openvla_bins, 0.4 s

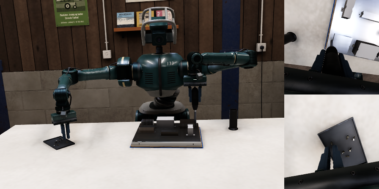R -370 204 1423, 6 98 21, -87 15 -47, 8. L 266 25 1468, 5 98 21, -99 2 15, 33. Base. Camera 1279, -5 -98 -21

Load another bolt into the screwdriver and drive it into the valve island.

128 128 128 128 128 128 21 128 128 128 128 128 128 35 128 128 128
